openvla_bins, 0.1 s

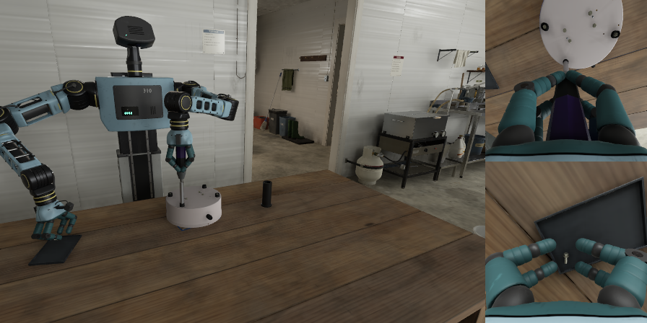R -606 258 955, 17 95 26, -19 29 -94, 23, tips 19 -20 110, 19 20 110, -19 20 109, -19 -20 110. L -211 20 982, -3 95 30, 99 -1 12, 0, tips 20 7 128, 19 -9 129, -19 -6 128, -19 8 129. Base. Camera 1320, 2 -95 -30

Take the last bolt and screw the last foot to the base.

128 128 128 128 128 128 52 128 128 128 128 128 128 128 128 128 128 128 128 126 128 127 128 128 128 0 128 128 128 128 128 128 128 128 128 128 128 128 128 128 128
